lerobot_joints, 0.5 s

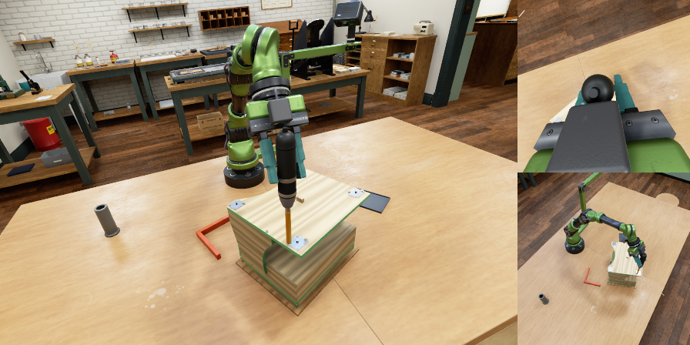R joints 4 33 -6 47 -19 81 -25, 603 -79 1118, 53 -7 -85, -13 -99 0, 36. Camera 957 -238 1350, -83 26 -50, 35 93 -9
{"j1.pos": 4.4, "j2.pos": 33.2, "j3.pos": -6.5, "j4.pos": 46.6, "j5.pos": -18.6, "j6.pos": 80.7, "j7.pos": -24.6, "grip.pos": 38}

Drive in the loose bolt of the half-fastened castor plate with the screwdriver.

{"j1.pos": 1.9, "j2.pos": 32.1, "j3.pos": -6.9, "j4.pos": 45.8, "j5.pos": -20.2, "j6.pos": 82.3, "j7.pos": -22.8, "grip.pos": 28}
